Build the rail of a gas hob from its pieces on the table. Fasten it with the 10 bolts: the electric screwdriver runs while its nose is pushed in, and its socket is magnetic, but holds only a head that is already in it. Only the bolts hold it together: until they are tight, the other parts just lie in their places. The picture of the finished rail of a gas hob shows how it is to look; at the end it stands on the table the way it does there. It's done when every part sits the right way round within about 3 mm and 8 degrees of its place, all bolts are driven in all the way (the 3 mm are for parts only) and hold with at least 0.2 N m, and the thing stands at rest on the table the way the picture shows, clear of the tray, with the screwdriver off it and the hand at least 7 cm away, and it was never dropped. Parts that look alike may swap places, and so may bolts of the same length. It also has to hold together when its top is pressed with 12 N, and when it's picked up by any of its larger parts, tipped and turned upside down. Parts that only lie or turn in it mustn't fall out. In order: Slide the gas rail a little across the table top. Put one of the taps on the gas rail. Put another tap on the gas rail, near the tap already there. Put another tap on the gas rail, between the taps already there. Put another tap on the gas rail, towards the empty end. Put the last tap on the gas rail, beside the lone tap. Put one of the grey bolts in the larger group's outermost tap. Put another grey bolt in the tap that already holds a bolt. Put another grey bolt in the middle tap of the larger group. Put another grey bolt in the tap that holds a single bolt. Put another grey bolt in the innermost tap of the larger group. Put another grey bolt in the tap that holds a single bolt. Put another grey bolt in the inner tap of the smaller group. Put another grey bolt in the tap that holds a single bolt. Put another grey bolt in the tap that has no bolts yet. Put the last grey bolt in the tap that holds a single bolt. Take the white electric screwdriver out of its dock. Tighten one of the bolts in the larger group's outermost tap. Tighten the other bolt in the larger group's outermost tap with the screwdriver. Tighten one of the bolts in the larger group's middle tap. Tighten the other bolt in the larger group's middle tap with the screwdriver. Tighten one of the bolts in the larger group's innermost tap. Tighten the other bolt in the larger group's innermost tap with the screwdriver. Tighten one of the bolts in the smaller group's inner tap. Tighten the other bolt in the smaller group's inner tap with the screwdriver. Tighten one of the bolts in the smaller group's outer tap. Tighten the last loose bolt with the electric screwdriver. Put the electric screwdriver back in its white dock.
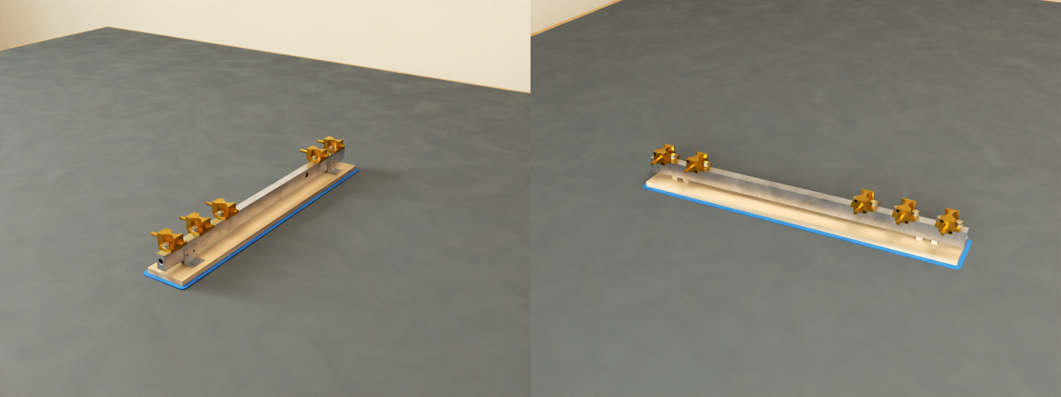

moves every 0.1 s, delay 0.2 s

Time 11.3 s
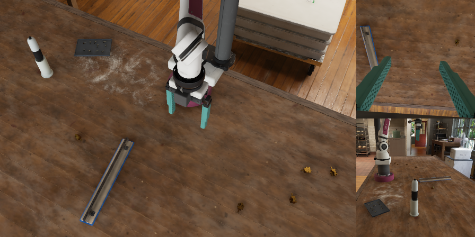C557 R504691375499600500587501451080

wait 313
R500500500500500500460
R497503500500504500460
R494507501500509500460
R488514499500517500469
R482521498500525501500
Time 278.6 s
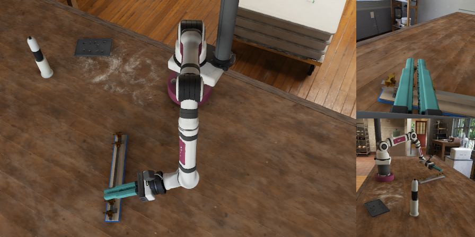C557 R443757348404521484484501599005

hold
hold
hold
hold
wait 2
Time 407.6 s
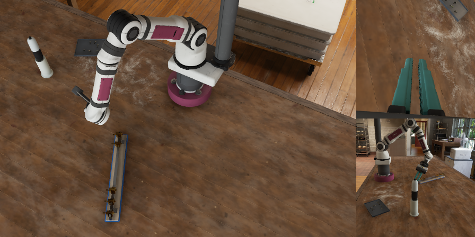C557 R421761450485572567577466554009

R489502548490514495500
R488502546489513497500
R488502546489513498500
R488502549489512499500
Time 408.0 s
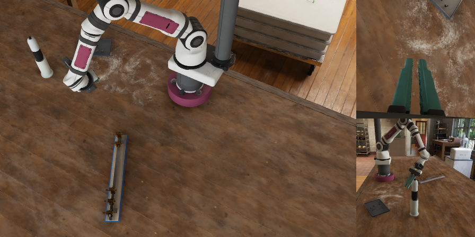C557 R417762468502582557584468543009

R488502551489512501500
R489501551489512503500
R489501549490511504500
R488502547490511505500
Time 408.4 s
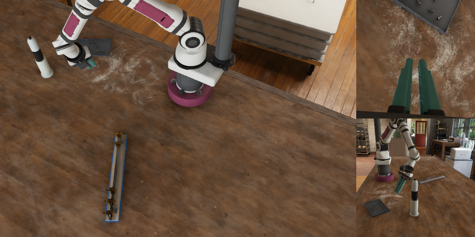C557 R412763489511591540591475532009

R487503546491511506500
R488503546492510507500
R489502546492510508500
R490504544493510509500
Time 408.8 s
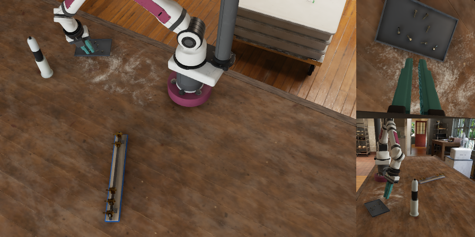C557 R407764509509597524597486519009

R491506539495508508500
R493508530497506507500
R495508520499504505500
R497507511
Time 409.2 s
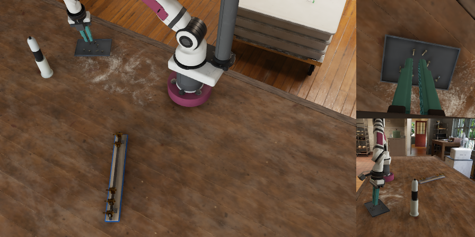C557 R403766525501599513600498507009

R498505504501501501500
hold
hold
R500500500
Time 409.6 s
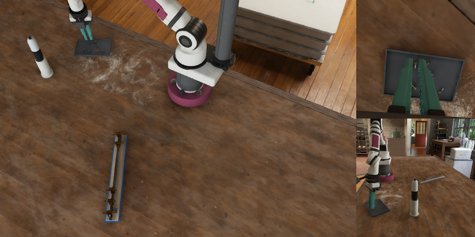C557 R402768528499599514600500505009

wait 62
R500502501
R501503501
R501505502
R501507503499501500500
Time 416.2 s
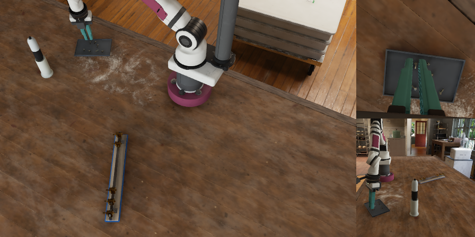C557 R402769528499599514600500505009

R500507502
R500505501
R500503500
hold
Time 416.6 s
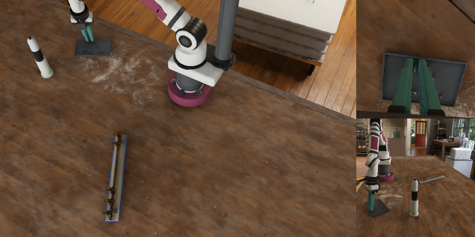C557 R402772529499599513600500504009

R500501500
hold
hold
hold
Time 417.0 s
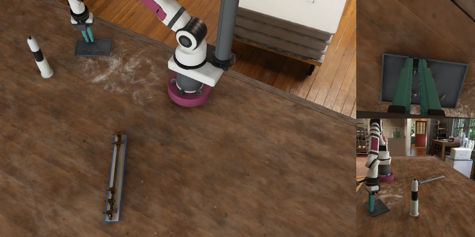C557 R402772529499599513600500504009

hold
hold
R500500500500500500503
R500500500500500500503
R500500500500500500503
R500500500500500500495
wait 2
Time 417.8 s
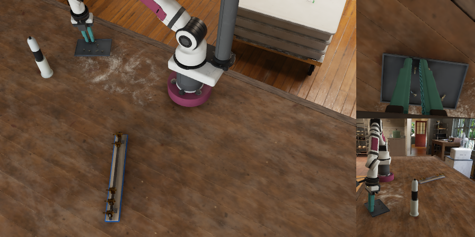C557 R402772529499599513600500504012

R500500500500500500497
hold
hold
R500500500500500500508
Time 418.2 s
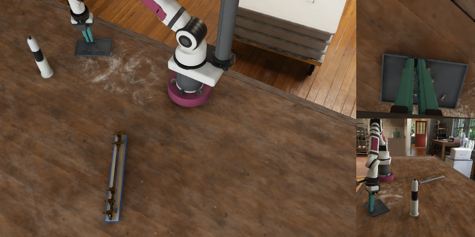C557 R402772529499599513600500504005

hold
hold
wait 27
R501497500
R501494499
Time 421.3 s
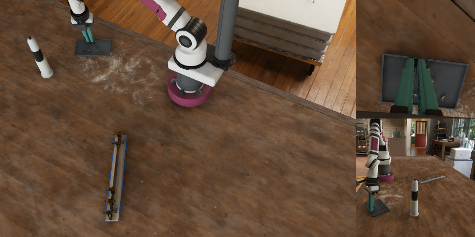C557 R402772529499599513600500504005

R501490495501499499500
R502488489501497498500
R505488479501495496500
R508490469502492493500
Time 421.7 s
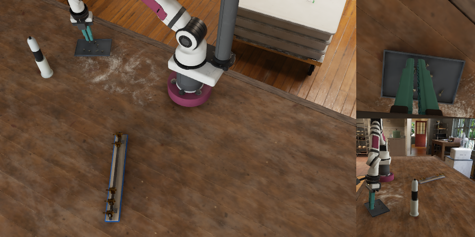C557 R403768527500599514600499506005

R511493460504490492500
R513495454505489491500
R514495452506489491500
R515495451507489492500
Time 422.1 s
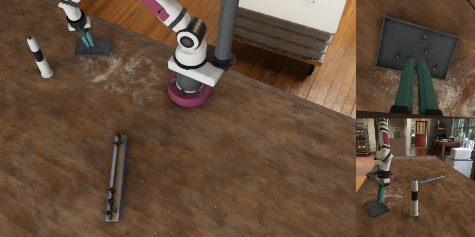C557 R407765510508597522597488520005

R515496452507489494500
R514498453508489494500
R513498452509489495500
R513497451509489496500
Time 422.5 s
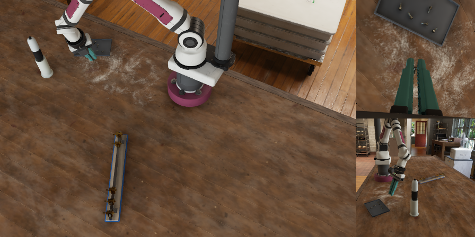C557 R414763489512593535591476534005

R513498451510490498500
R513499452510490499500
R512500453510489500500
R511500453510489501500
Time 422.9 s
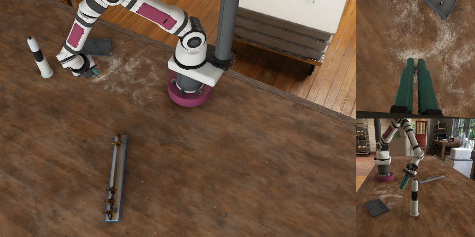C557 R419762468507585552583466544005

R511499452510489503500
R511499452510489504500
R511498452510488505500
R512496452510488507500
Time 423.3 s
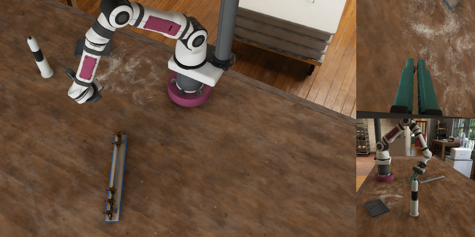C557 R424761447493575565577462552005

R514496452508488508500
R514497452508488509500
R513498451507488510500
R512498450506488510500
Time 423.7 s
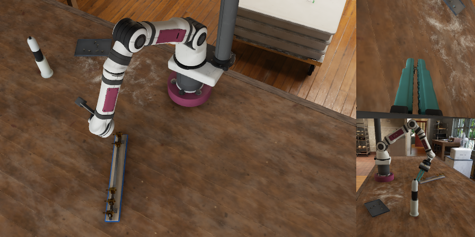C557 R430759426472563572571463560005

R511497451505487511500
R510497451504486513500
R510497451503486513500
R510496451502486513500
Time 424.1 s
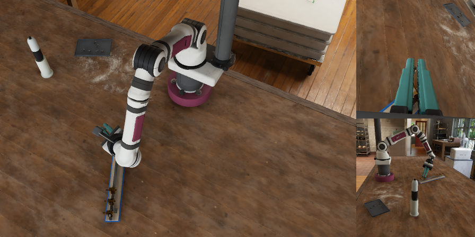C557 R435757402445548568563471572005

R510496451500485514500
R510497451499485515500
R512497452498485514500
R513498453497484514500
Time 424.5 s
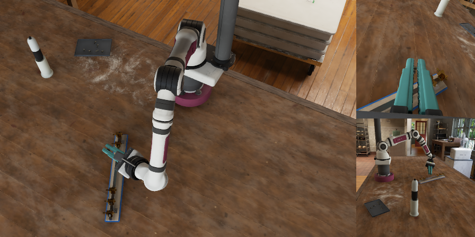C557 R439756383426536556553481582005

R513499454495484514500
R512501456495485512500
R509503465496487509500
R506504476496491507500
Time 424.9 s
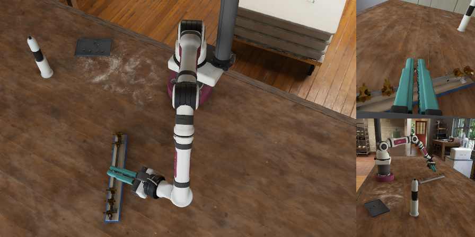C557 R445755364410522537536495593005

R504506487497495504500
R501506495499497501500
R500503499
hold
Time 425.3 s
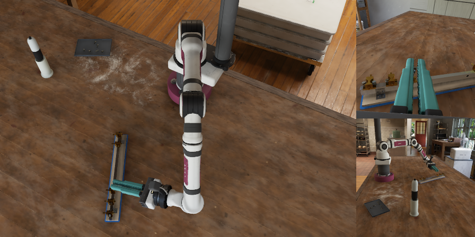C557 R447757357405517527528500596005

hold
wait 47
R500500499
R500501497
R499501494
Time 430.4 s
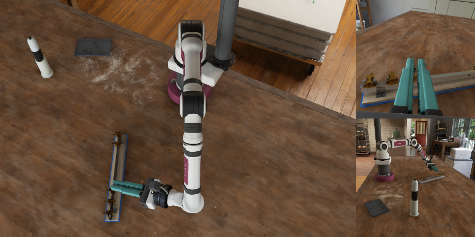C557 R447757357405518527528500596005

R498502488
R497503484
R497504485
R497504488
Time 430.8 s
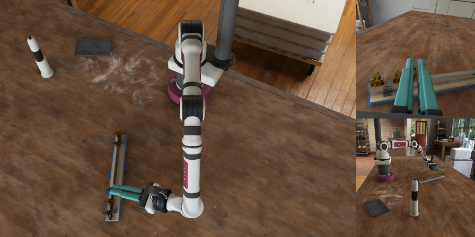C557 R446758352406518528528500596005

R498505494
R499505498
R500504500
R500503500
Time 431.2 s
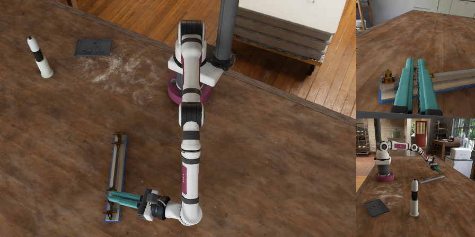C557 R446760349405518527528500596005

hold
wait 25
R499500500
hold
hold
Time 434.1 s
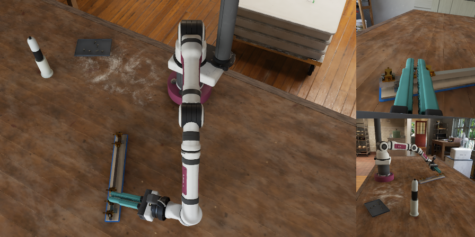C557 R445761349405518527528500596005

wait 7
R500500500500500501500
R500500500501500502500
R500501500501500502500
R500501500501500502500
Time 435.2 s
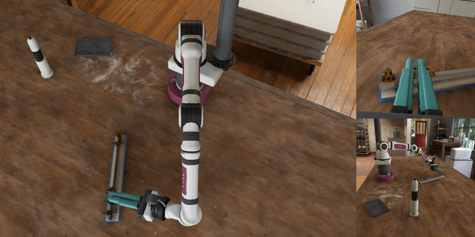C557 R445761349405516527528500596005

R501502500500500502500
R501502500
R500502500
R500502500501500500500
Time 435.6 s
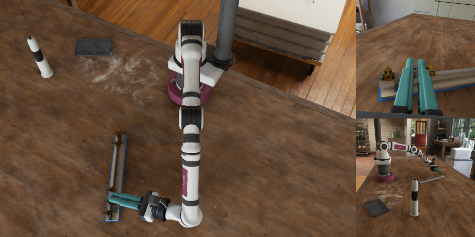C557 R446762349405514527528501596005

hold
R499501500
hold
R500500500
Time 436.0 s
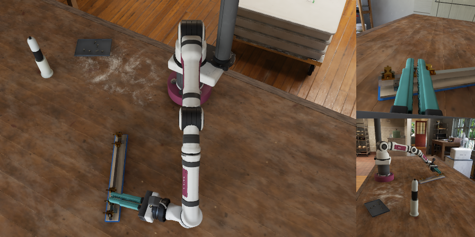C557 R445762349405513528528500596005

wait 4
R500500500500500500514
R500500500500500500504
hold
hold
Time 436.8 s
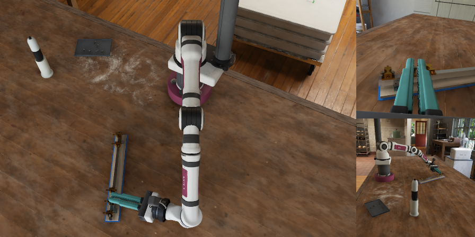C557 R445762349405514528528500596005

hold
hold
hold
hold
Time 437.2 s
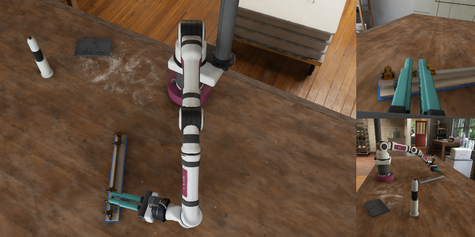C557 R445762349405514528528500596009

hold
hold
hold
hold
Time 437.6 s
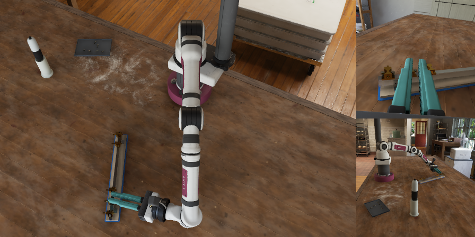C557 R445762349405514528528500596009

hold
hold
hold
hold
